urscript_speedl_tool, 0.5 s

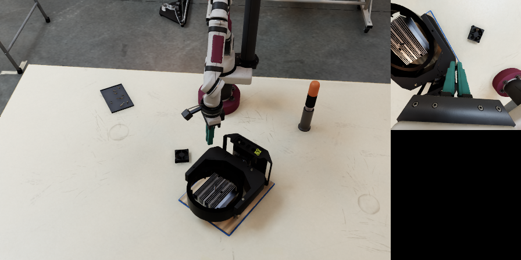R 41 1111 987, -2 100 3, -29 -3 96, 5. Camera 1267, 0 73 68, 100 0 0

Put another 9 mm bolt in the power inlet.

speedl(in_tool([-0.161, -0.137, -0.061, 0.04, 0.01, -1.28]), a=5)
rq_move(255)
